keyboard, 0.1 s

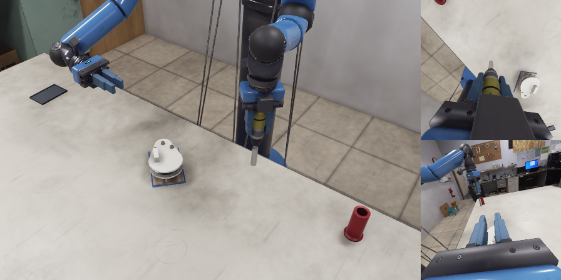R -259 571 907, 79 11 -60, -60 0 -80, 19. L 118 587 742, -1 100 1, -99 -1 -14, 33. Base. Camera 818, 0 65 76, 100 0 0

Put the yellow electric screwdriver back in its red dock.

L> d21 r1 s12 x33
